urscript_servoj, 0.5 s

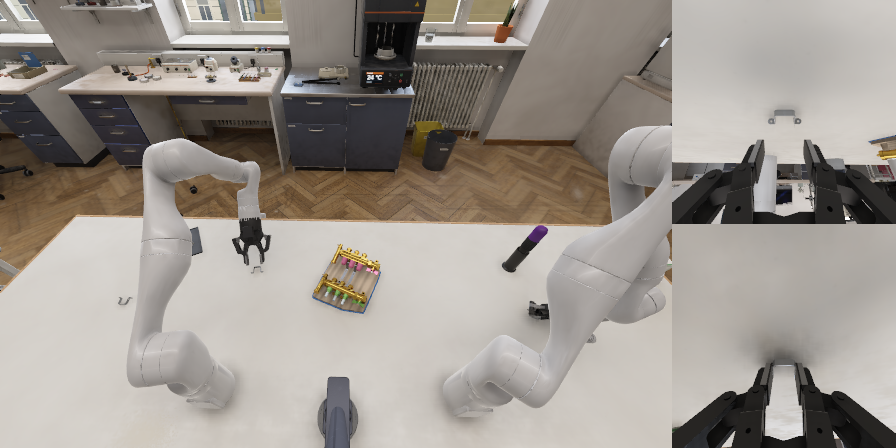R joints -36 40 42 136 -96 40 -41, 280 -636 33, 32 -12 -94, 33 94 0, 25. L joints -9 62 -16 70 6 91 -14, 454 313 57, -68 -10 -73, 15 -99 0, 44. Camera -81 2 826, 68 2 -73, 3 -100 0
servoj([-0.6290, 0.7059, 0.7263, 2.3731, -1.6752, 0.7027, -0.7107]) # right
rq_move(179) # right
servoj([-0.1594, 1.0867, -0.2777, 1.2272, 0.0985, 1.5961, -0.2513]) # left
rq_move(123) # left

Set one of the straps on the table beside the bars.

servoj([-0.4372, 0.5734, 0.7458, 2.3549, -1.3427, 0.5602, -0.7541]) # right
rq_move(254) # right
